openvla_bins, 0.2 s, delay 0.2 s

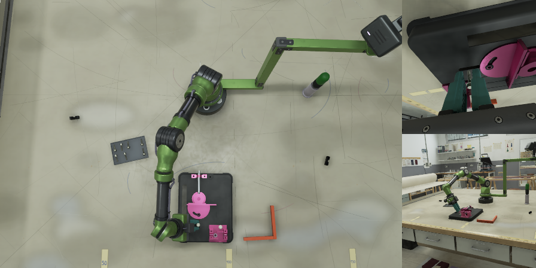R -25 356 1258, 49 16 85, 1 -98 18, 14. Camera 1364, 1 -18 -98

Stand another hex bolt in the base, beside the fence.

128 129 130 129 127 128 0
